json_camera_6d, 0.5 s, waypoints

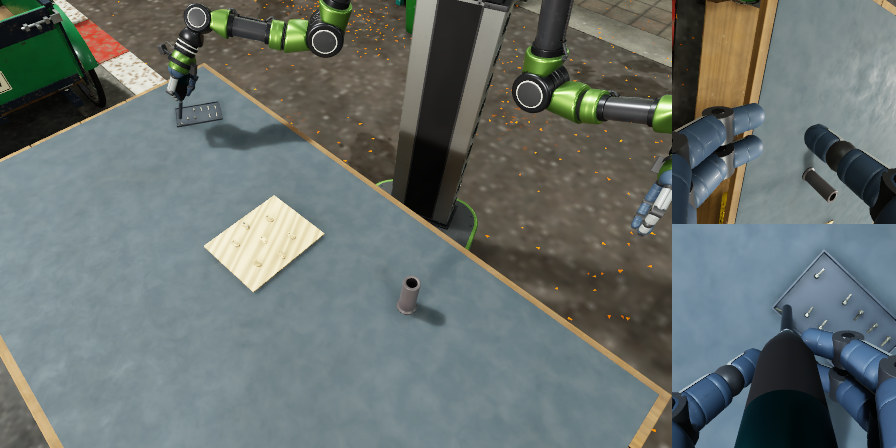R -466 -395 1420, -29 51 81, 44 -68 59, 21, tips 0 -20 145, 12 19 146, -12 17 146. L 612 4 937, -31 88 37, -50 18 -85, 26, tips 0 22 146, 12 -21 147, -12 -21 147. Base. Camera 992, 0 -63 -78
{"right": {"position": [-0.466, -0.395, 1.420], "rotation": [-0.847, -0.531, 0.028, 0.444, -0.676, 0.588], "gripper": 0.021, "thumb": [0.000, -0.020, 0.145], "index": [0.012, 0.019, 0.146], "middle": [-0.012, 0.017, 0.146]}, "left": {"position": [0.612, 0.004, 0.937], "rotation": [0.807, 0.447, -0.386, -0.503, 0.180, -0.845], "gripper": 0.026, "thumb": [0.000, 0.022, 0.146], "index": [0.012, -0.021, 0.147], "middle": [-0.012, -0.021, 0.147]}, "base": [0.000, 0.000, 0.000]}

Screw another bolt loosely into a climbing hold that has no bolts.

{"right": {"position": [-0.416, -0.398, 1.448], "rotation": [-0.713, -0.193, -0.674, -0.200, -0.865, 0.460], "gripper": 0.006, "thumb": [0.000, 0.001, 0.137], "index": [0.012, 0.001, 0.138], "middle": [-0.012, -0.001, 0.139]}, "left": {"position": [0.612, 0.004, 0.937], "rotation": [0.807, 0.448, -0.384, -0.503, 0.180, -0.846], "gripper": 0.025, "thumb": [0.000, 0.021, 0.146], "index": [0.012, -0.020, 0.147], "middle": [-0.012, -0.021, 0.147]}, "base": [0.000, -0.001, 0.000]}
